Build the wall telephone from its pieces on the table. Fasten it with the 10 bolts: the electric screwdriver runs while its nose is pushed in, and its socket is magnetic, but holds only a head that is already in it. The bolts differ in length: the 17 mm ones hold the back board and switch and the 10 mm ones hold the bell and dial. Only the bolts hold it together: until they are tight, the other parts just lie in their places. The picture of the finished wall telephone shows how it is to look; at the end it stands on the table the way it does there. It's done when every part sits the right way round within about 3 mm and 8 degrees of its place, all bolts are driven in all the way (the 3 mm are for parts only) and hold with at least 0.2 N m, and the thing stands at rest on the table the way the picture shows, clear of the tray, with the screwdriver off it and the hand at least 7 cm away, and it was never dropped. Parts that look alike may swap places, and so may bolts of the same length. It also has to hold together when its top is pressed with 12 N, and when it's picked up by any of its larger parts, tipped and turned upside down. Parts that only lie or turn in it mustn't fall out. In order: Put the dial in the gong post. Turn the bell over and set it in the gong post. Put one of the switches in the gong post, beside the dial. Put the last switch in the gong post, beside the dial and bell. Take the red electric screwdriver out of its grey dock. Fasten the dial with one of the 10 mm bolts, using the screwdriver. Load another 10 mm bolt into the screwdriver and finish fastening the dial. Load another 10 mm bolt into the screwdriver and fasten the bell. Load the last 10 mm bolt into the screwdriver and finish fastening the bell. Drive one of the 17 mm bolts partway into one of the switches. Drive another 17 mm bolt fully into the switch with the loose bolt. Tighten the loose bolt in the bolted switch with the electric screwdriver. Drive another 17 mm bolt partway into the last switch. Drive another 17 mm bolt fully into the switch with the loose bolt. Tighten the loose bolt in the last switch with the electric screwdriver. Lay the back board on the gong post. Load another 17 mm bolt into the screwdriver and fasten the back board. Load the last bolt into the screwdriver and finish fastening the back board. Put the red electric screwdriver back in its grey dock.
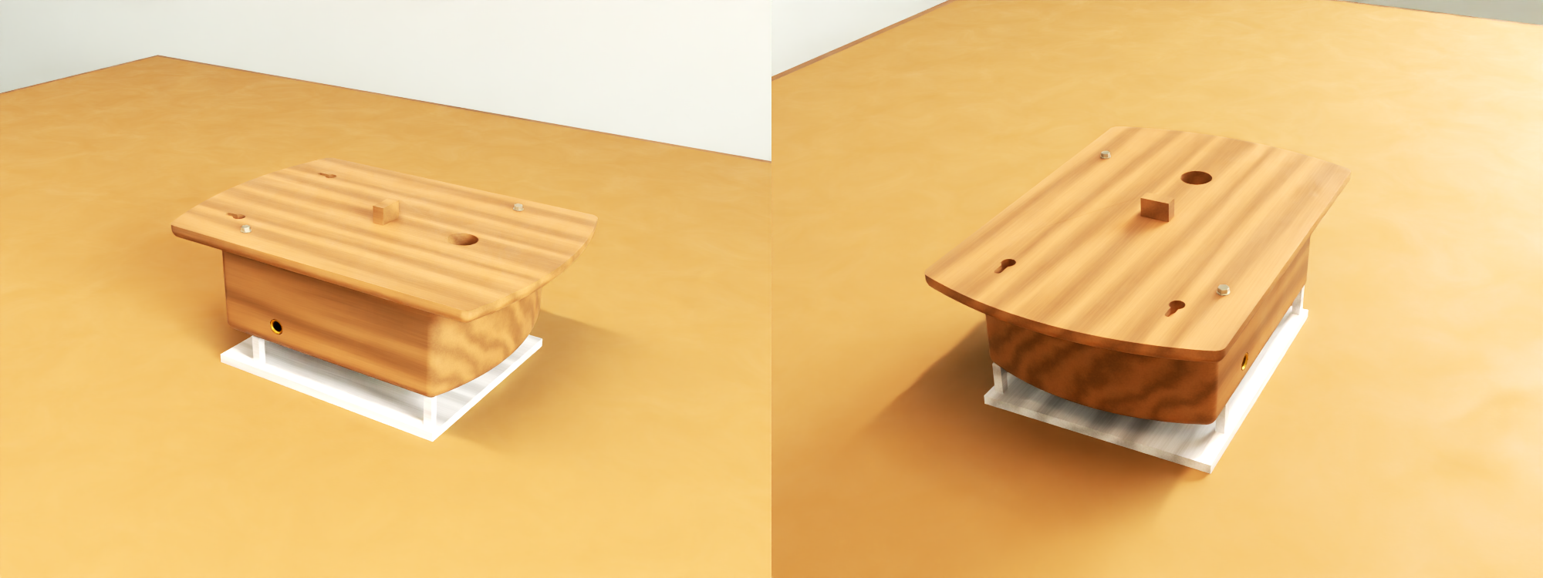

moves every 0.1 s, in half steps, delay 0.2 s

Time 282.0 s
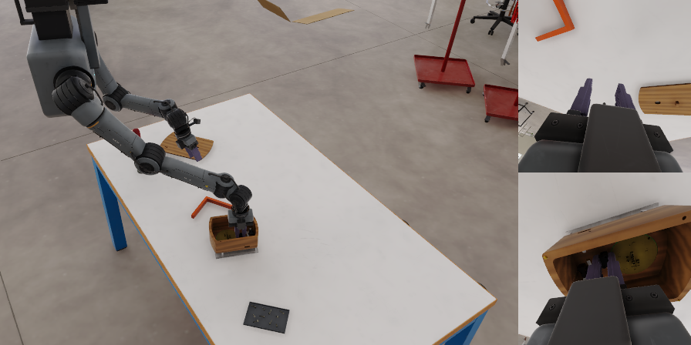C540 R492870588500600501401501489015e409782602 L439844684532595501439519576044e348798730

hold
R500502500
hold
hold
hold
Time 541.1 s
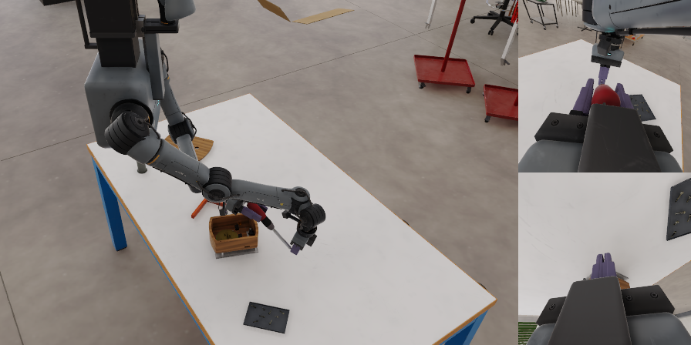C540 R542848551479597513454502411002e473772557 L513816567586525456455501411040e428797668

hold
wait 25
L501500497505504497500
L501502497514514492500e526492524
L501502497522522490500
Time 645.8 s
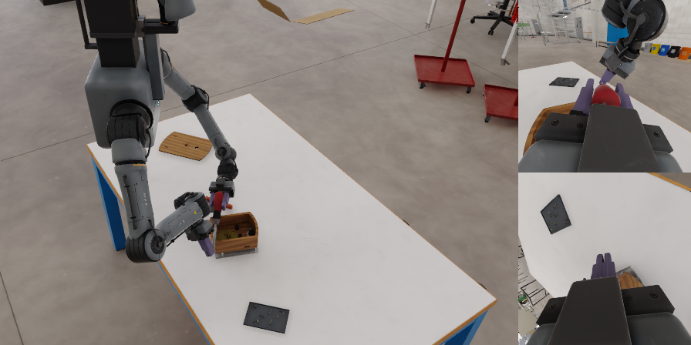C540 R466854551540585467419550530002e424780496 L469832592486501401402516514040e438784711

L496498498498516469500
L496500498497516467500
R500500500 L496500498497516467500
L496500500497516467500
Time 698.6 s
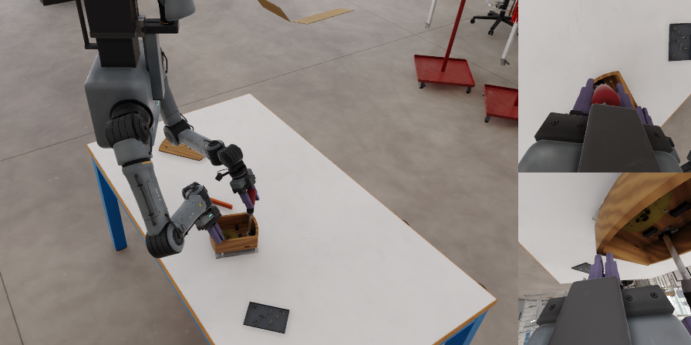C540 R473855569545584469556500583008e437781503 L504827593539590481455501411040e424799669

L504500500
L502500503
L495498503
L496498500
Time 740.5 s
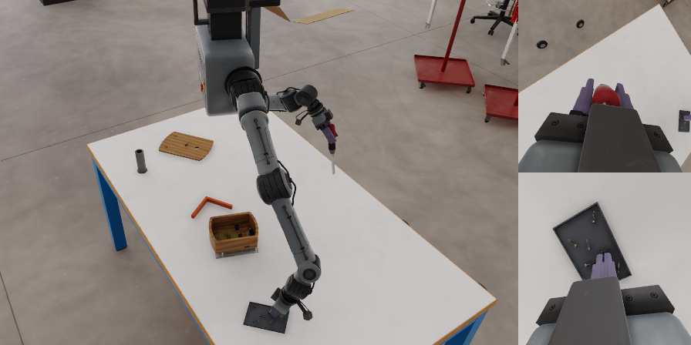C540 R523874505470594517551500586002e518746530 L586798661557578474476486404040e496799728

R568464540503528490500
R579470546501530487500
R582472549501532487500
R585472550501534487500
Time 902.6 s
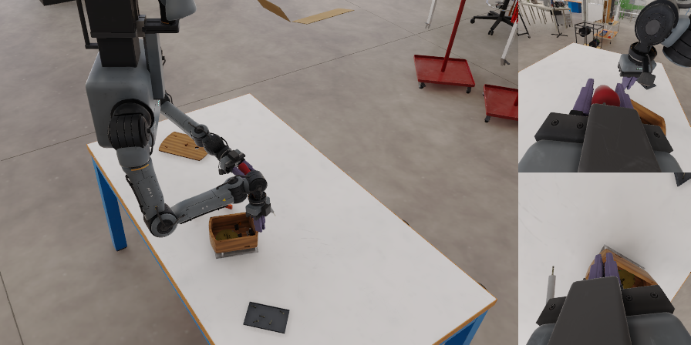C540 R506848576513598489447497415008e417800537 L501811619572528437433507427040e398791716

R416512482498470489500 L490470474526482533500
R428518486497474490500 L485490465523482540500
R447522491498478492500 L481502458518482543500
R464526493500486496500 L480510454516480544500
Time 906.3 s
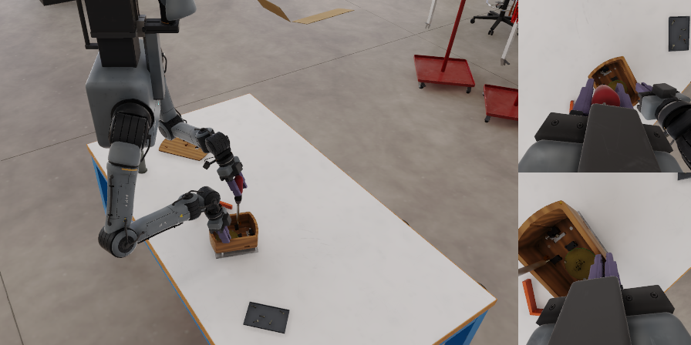C540 R480856571529596494479500402008e398792513 L492820602541589480455501411040e416800681

hold
hold
hold
hold
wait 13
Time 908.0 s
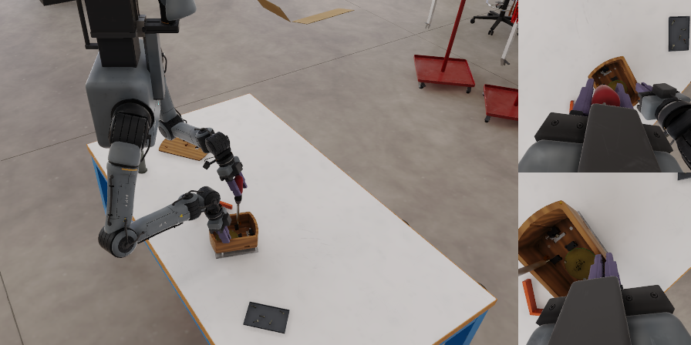C540 R480856571529596494479500402008e398792513 L492820602541589480455501411040e416800681

hold
hold
hold
hold
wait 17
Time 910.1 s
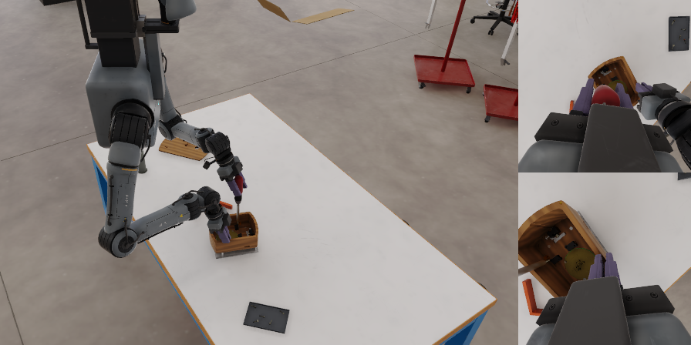C540 R480856571529596494479500402008e398792513 L492820602541589480455501411040e416800681

hold
hold
hold
hold
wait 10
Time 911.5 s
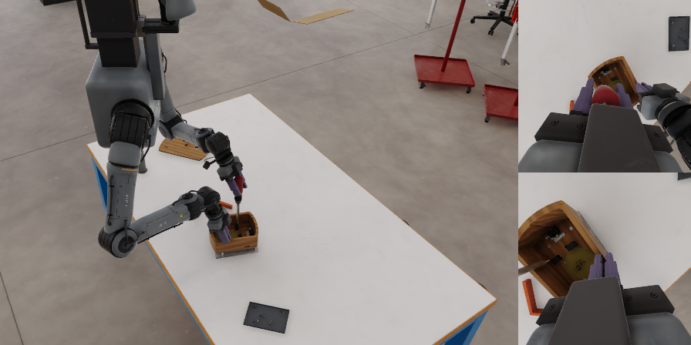C540 R480856571529596494479500402008e398792513 L492820602541589480455501411040e416800681

hold
hold
hold
hold
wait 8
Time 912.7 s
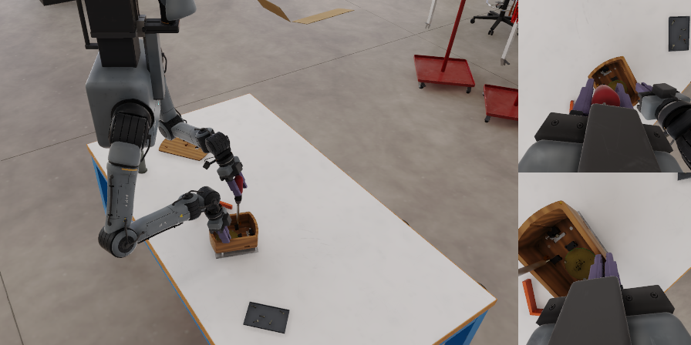C540 R480856571529596494479500402008e398792513 L492820602541589480455501411040e416800681

hold
hold
hold
hold
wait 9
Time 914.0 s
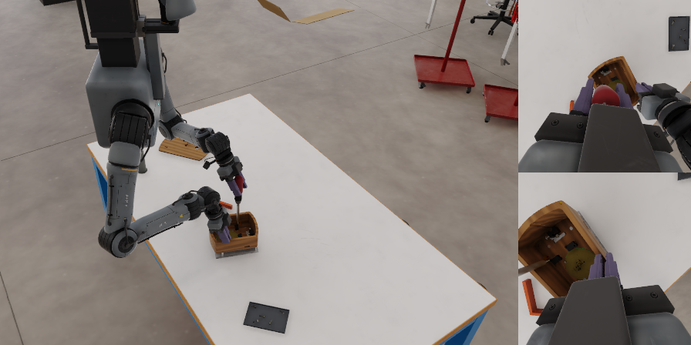C540 R480856571529596494479500402008e398792513 L492820602541589480455501411040e416800681

hold
hold
hold
hold
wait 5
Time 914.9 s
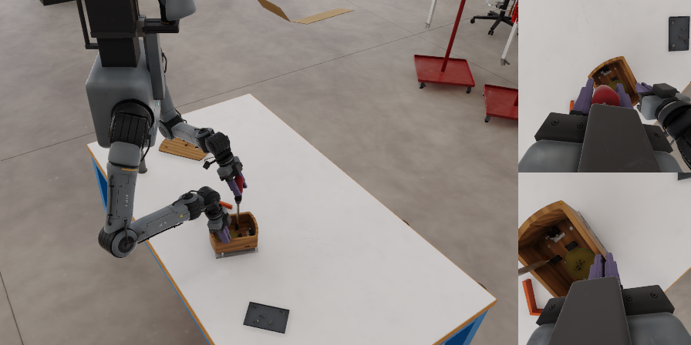C540 R480856571529596494479500402008e398792513 L492820602541589480455501411040e416800681

hold
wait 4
L499502503
L497506506
L495508507
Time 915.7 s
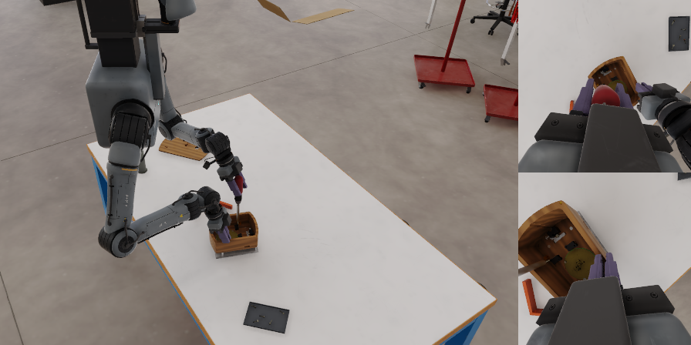C540 R480856571529596494479500402008e398792513 L492820602541589480455501411040e416800681

L496506505
L497506502
L498506504
L499506503
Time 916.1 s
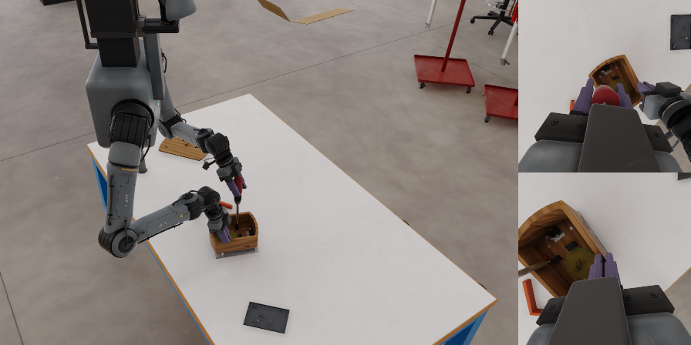C540 R480856571529596494479500402008e398792513 L491822604541589480455501411040e415800683

hold
L500504500
L500504500
L498502501
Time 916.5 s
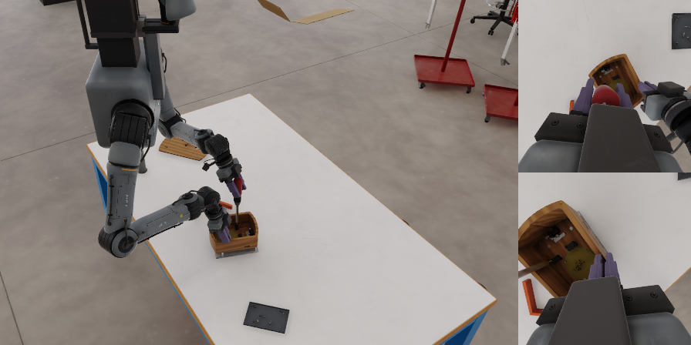C540 R480856571529596494479500402008e398792513 L491823604541589480455501411040e415800683

hold
hold
hold
hold
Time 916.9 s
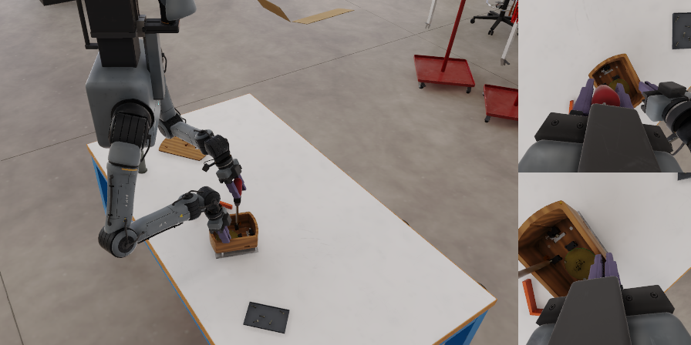C540 R480856571529596494479500402008e398792513 L491824604541589480455501411040e415800684

hold
hold
hold
L501500502
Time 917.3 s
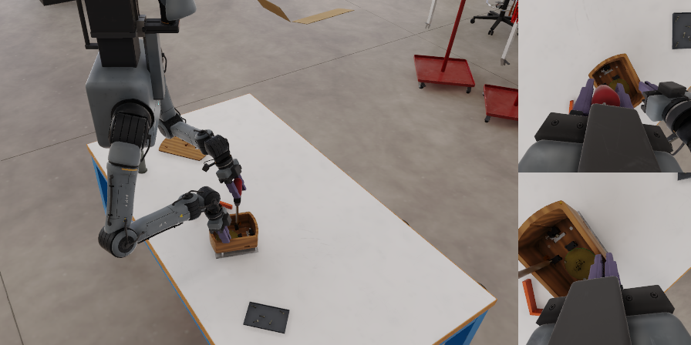C540 R480856571529596494479500402008e398792513 L491824604541589480455501411040e415800684

hold
hold
L498498501
hold
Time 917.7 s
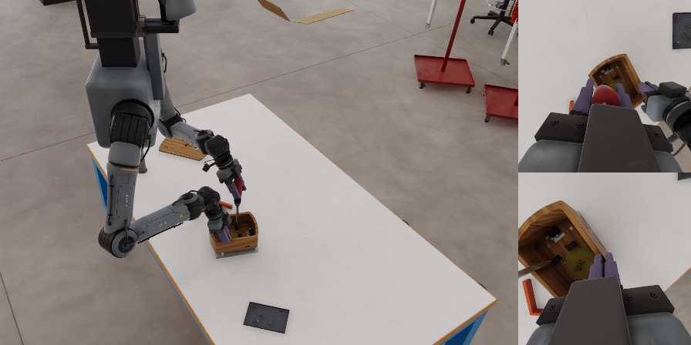C540 R480856571529596494479500402008e398792513 L491824604541589480455500411040e415800684

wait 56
L500502500
L503506501
hold
L501502502
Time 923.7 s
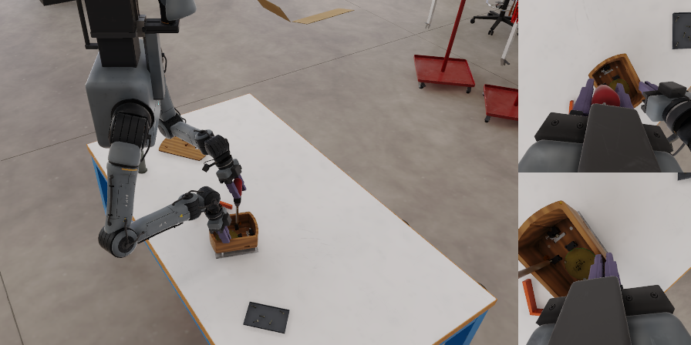C540 R480856571529596494479500402008e398792513 L491825604541589480455500411040e415800684

L498502501
L501502502
L501502502
hold
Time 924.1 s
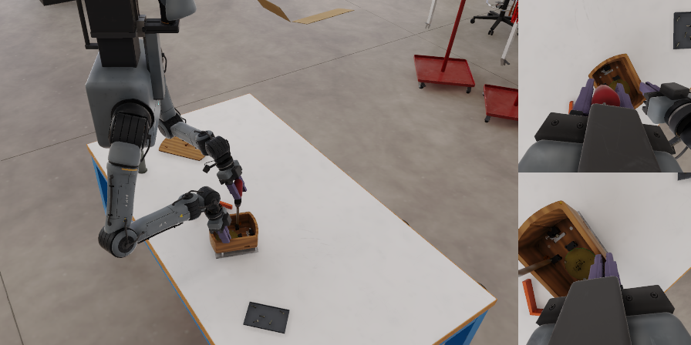C540 R480856571529596494479500402008e398792513 L491826604541589480455501411040e415800684

L498502501
hold
hold
hold
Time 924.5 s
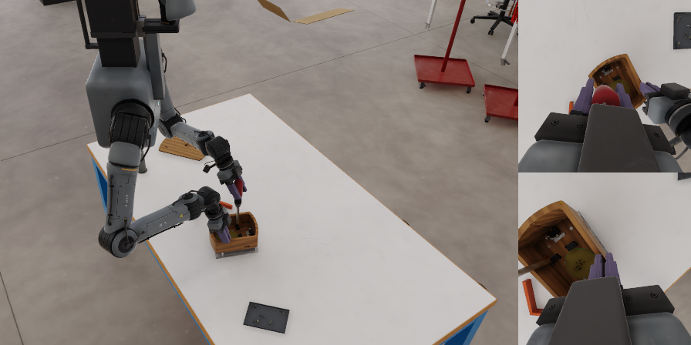C540 R480856571529596494479500402008e398792513 L492826604541589480455501411040e415800684

hold
hold
hold
hold
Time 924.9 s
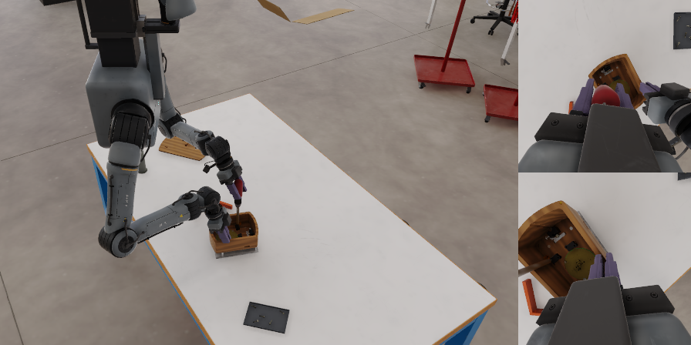C540 R480856571529596494479500402008e398792513 L492826604541589480455500411040e415800684

hold
hold
hold
hold
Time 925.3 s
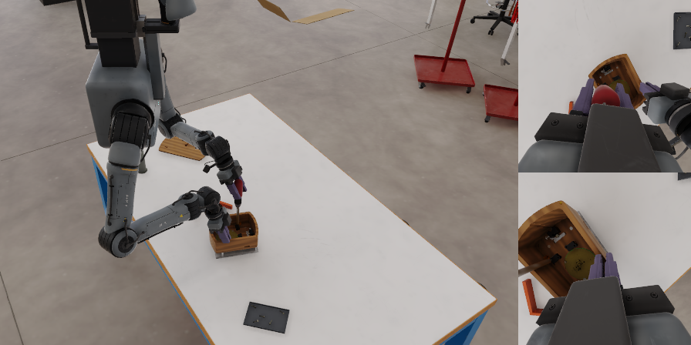C540 R480856571529596494479500402008e398792513 L492826604541589480455501411040e415800684

hold
hold
hold
hold
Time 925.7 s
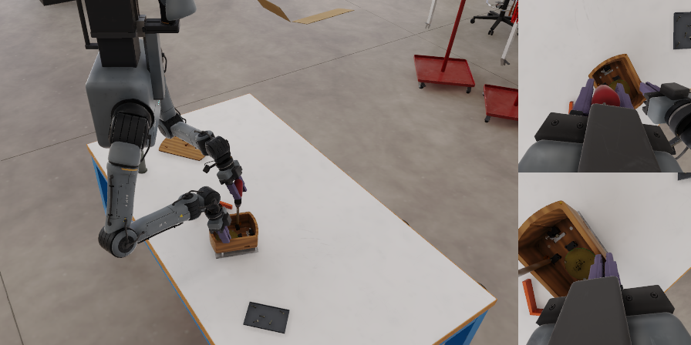C540 R480856571529596494479500402008e398792513 L492826604541589480455500411040e415800684

hold
hold
hold
hold
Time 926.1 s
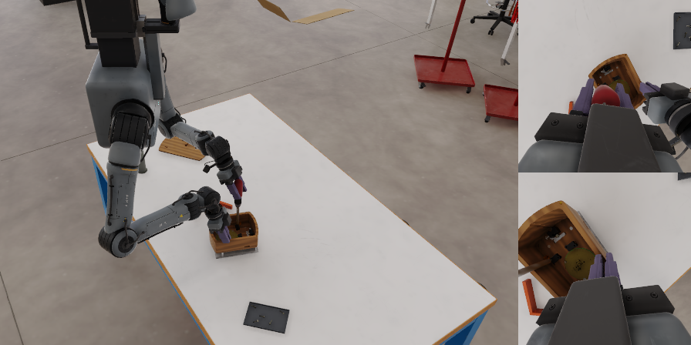C540 R480856571529596494479500402008e398792513 L492826604541589480455500411040e415800684

hold
hold
hold
hold
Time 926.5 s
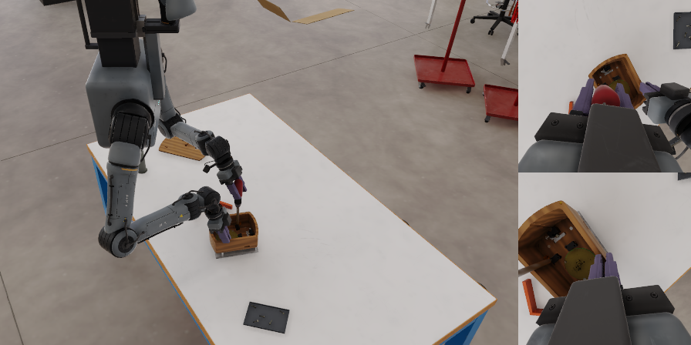C540 R480856571529596494479500402008e398792513 L492826604541589480455500411040e415800684

hold
hold
hold
hold
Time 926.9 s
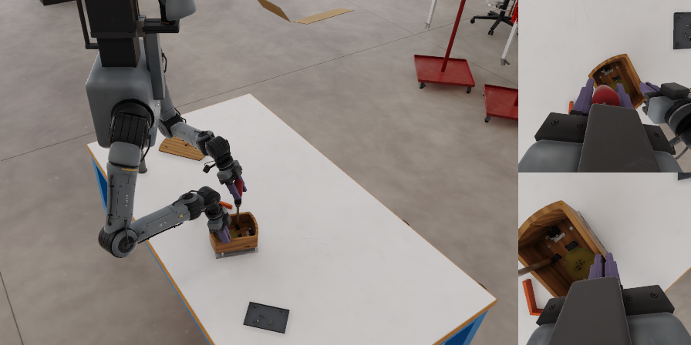C540 R480856571529596494479500402008e398792513 L492826604541589480455500411040e415800684

hold
hold
hold
hold
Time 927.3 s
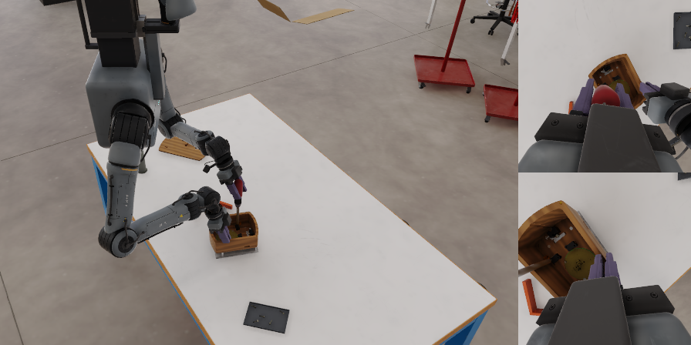C540 R480856571529596494479500402008e398792513 L492826604541589480455500411040e415800684

hold
hold
hold
hold
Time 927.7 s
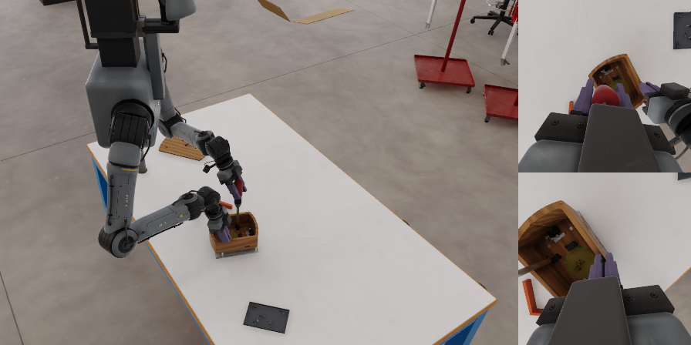C540 R480856571529596494479500402008e398792513 L492826604541589480455500411040e415800684

hold
hold
hold
hold
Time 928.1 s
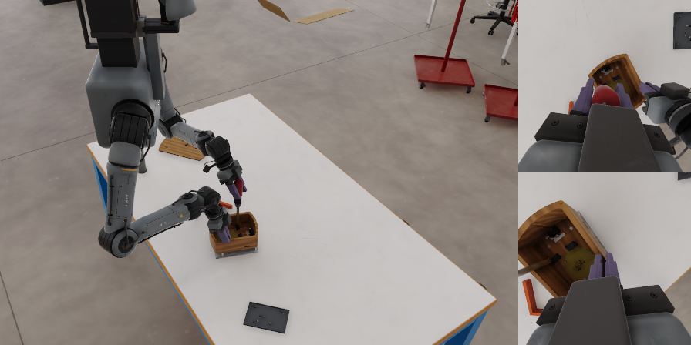C540 R480856571529596494479500402008e398792513 L492826604541589480455500411040e415800684

hold
hold
hold
hold
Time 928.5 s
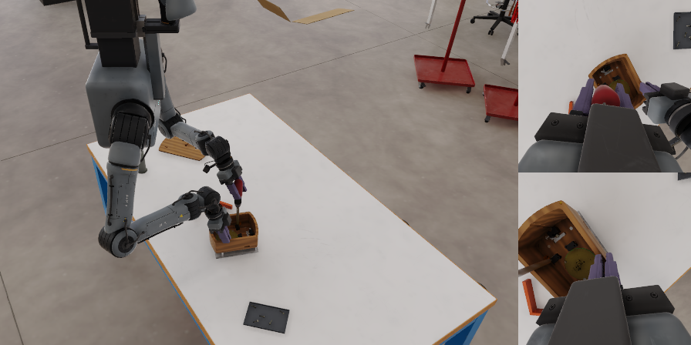C540 R480856571529596494479500402008e398792513 L492826604541589480455500411040e415800684

hold
hold
hold
hold
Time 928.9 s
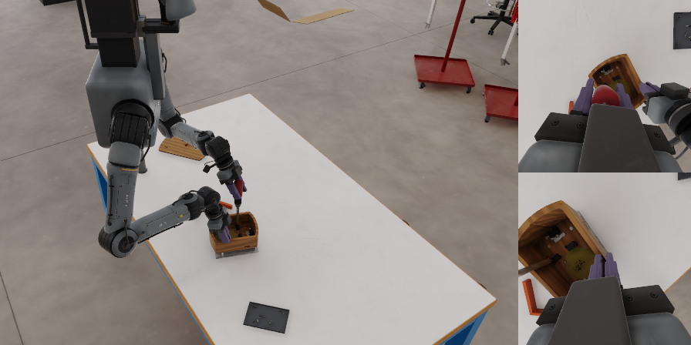C540 R480856571529596494479500402008e398792513 L492826604541589480455500411040e415800684

hold
hold
hold
hold
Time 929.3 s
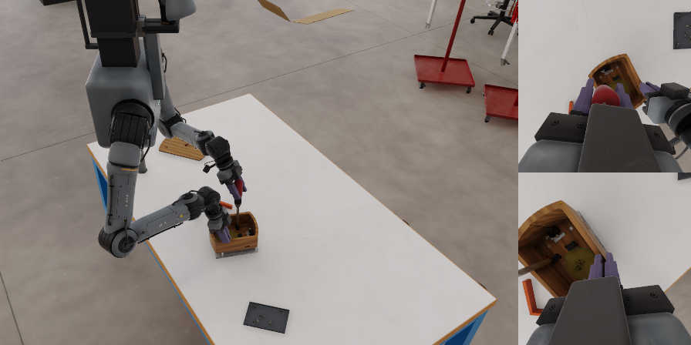C540 R480856571529596494479500402008e398792513 L492826604541589480455500411040e415800684

hold
hold
hold
hold
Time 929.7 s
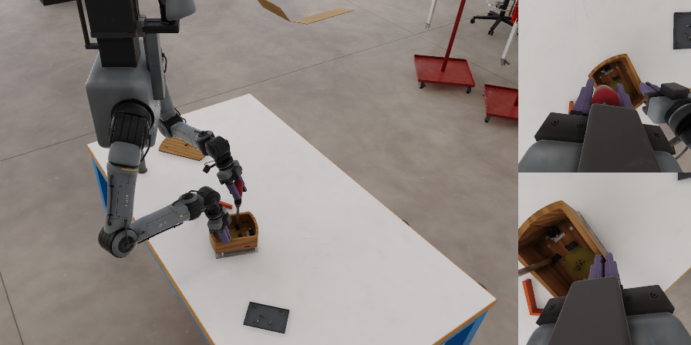C540 R480856571529596494479500402008e398792513 L492826604541589480455500411040e415800684

hold
hold
hold
hold
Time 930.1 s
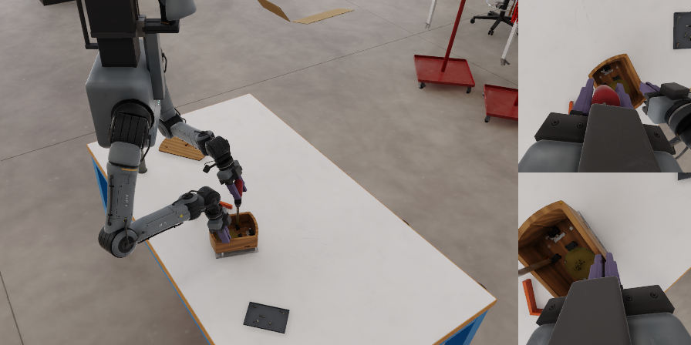C540 R480856571529596494479500402008e398792513 L492826604541589480455500411040e415800684

hold
hold
hold
hold
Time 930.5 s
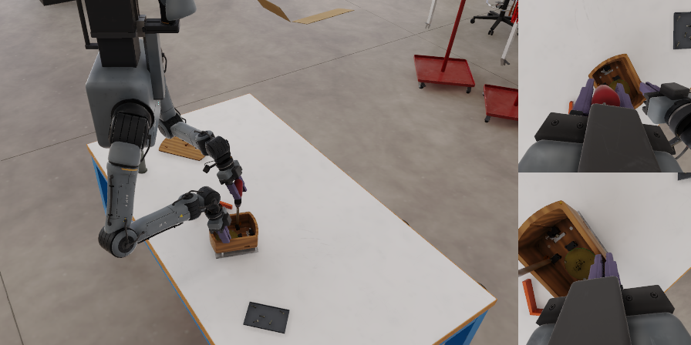C540 R480856571529596494479500402008e398792513 L492826604541589480455500411040e415800684

hold
hold
L496502500
L493500500
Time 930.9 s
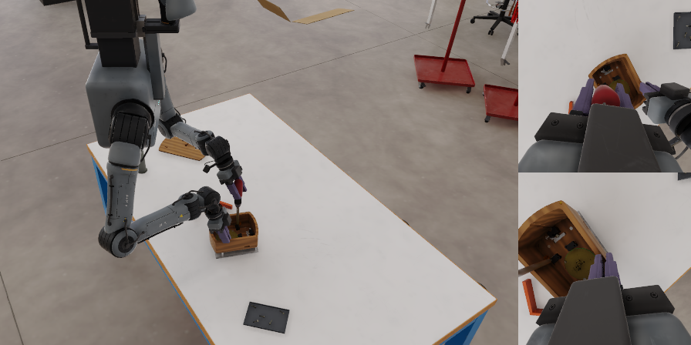C540 R480856571529596494479500402008e398792513 L492826604541589480455500411040e415800684

L498500501
L503500501
L501500502
L496500505
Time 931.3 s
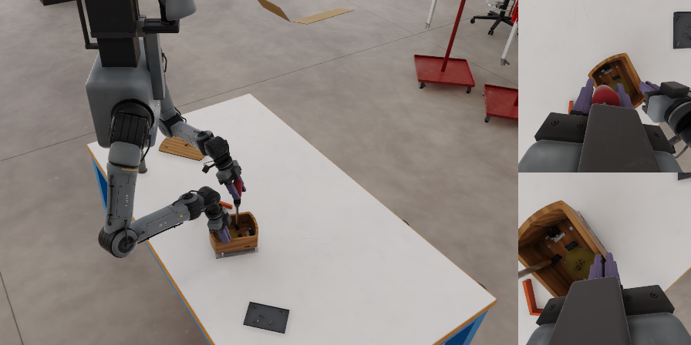C540 R480856571529596494479500402008e398792513 L491826604541589480455500411040e415800684

L497500502
L501500497
L503500498
L503500505
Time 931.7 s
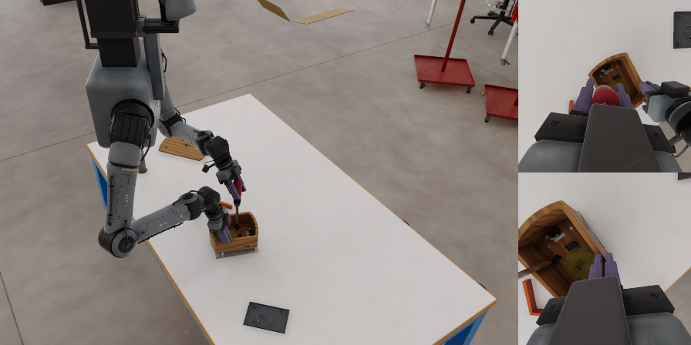C540 R480856571529596494479500402008e398792513 L491826604541589480455501411040e415800684

L498500504
L495500499
L501498497
L505498501501500502500
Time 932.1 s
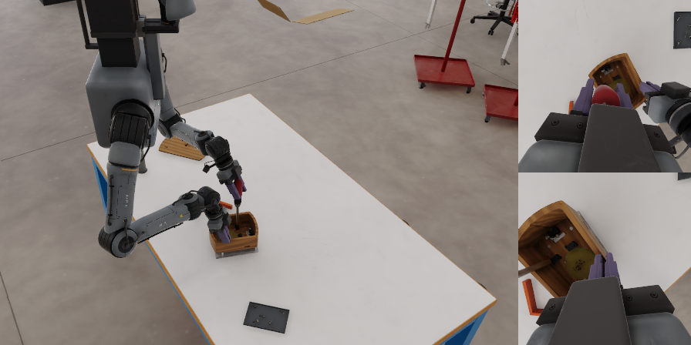C540 R480856571529596494479500402008e398792513 L491826604541589480455500411040e416800685

L500500504
L494500506
L496500500
L501500495
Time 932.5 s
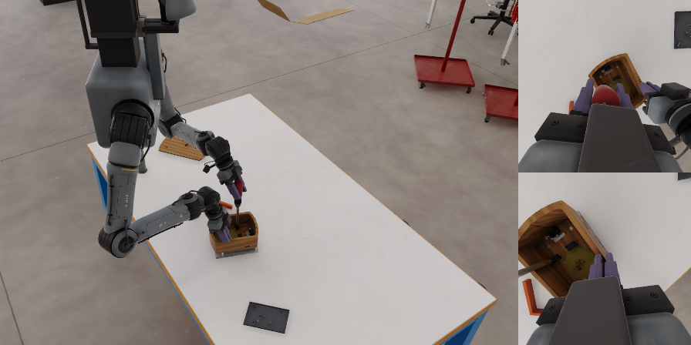C540 R480856571529596494479500402008e398792513 L491826604541589480455501411040e415800685

L504500500
L502500508
L496500505
L492500498
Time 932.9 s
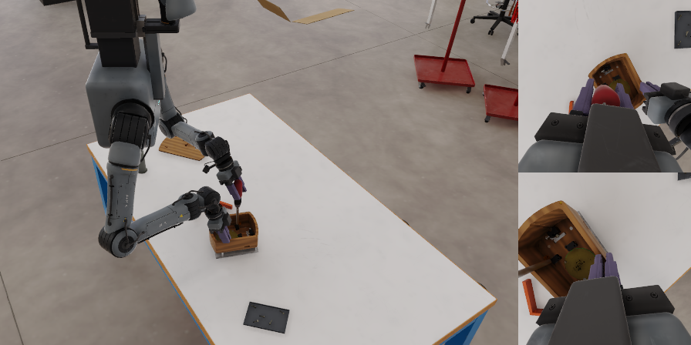C540 R480856571529596494479500402008e398792513 L492826604541589480455501411040e415800684

L501502497
L509502499
L503502501
L498500504
